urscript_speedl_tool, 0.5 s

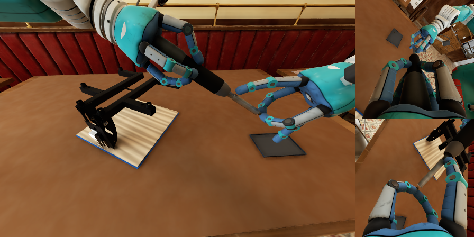R 168 160 183, -69 71 14, 21 0 98, 0, tips 0 -5 111, 76 0 121, 0 5 111, -85 0 118. L 25 75 214, 87 45 -18, 46 -89 -1, 22, tips 0 17 122, 18 0 123, 0 -18 122, -18 0 123. Base. Head 12 42. Camera 1120, 0 67 74, 100 0 0

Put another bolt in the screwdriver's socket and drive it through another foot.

speedl(in_tool([0.000, 0.000, 0.000, 0.00, 0.00, 0.00]), a=5) # right
rq_move(255) # right
set_thumb([0.000, 0.000, 0.000]) # right
set_index([0.000, 0.000, 0.000]) # right
set_middle([0.000, 0.000, 0.000]) # right
set_ring([0.000, 0.000, 0.000]) # right
speedl(in_tool([-0.001, 0.000, 0.006, 0.00, 0.00, 0.00]), a=5) # left
rq_move(241) # left
set_thumb([0.000, 0.000, 0.000]) # left
set_index([0.000, 0.000, 0.000]) # left
set_middle([0.000, 0.000, 0.000]) # left
set_ring([0.000, 0.000, 0.002]) # left
set_base([0.000, 0.000, 0.000])
set_head([0.00, 0.00])
